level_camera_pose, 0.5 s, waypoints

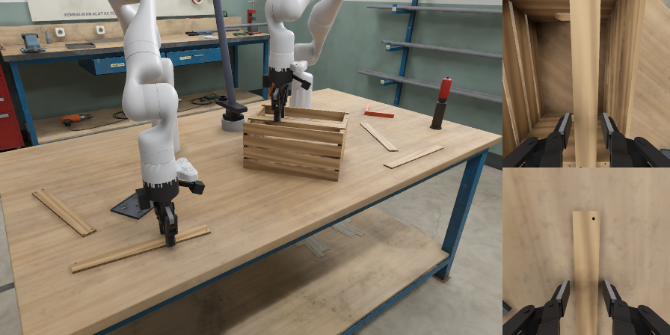R -195 506 690, 0 100 0, 45 0 -89, 48. L 91 352 1113, 0 100 0, -31 0 -95, 43. Camera 534, 0 44 90, 100 0 0
R451626422500600500545500411048 L523588528500600500469500405043

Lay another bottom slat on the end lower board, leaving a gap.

R451627422500600500545500411008
